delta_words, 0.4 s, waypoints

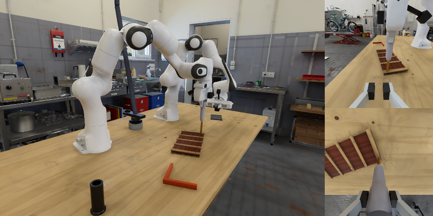R 263 252 1163, 1 100 -1, 59 0 81, 34. L 384 295 1300, -44 14 -89, -89 0 45, 14. Camera 464, 1 23 97, 100 -2 0

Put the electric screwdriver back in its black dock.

R left 1 down 7 near 1 tipaway 0 close 10 L right 0 tipaway 0
